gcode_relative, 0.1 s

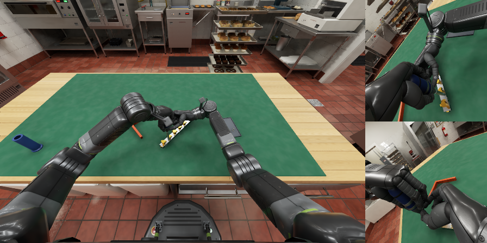R 471 67 117, -72 62 -32, 65 76 0, 0, tips 16 37 120, 17 57 121, 6 44 71, -10 40 63, -21 39 57. L 460 75 144, 0 -1 -100, -87 50 -1, 25, tips 15 -24 124, 23 -64 125, 7 -65 125, -10 -43 56, -22 -42 50. Base. Head 0 46. Camera 106 1 590, 65 0 -76, 0 -100 0

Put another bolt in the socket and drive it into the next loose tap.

T1 G91 G1 X-1.5 Y1.0 Z0.1 A0.0 B0.0 C0.0 S27.5
T1 M100 (thumb) 0.2 -3.3 0.2
T1 M100 (index) 0.0 2.9 0.3
T2 G91 G1 X0.0 Y0.0 Z0.0 A0.0 B0.0 C0.0 S10.1
T2 M100 (index) 0.5 -1.0 0.7
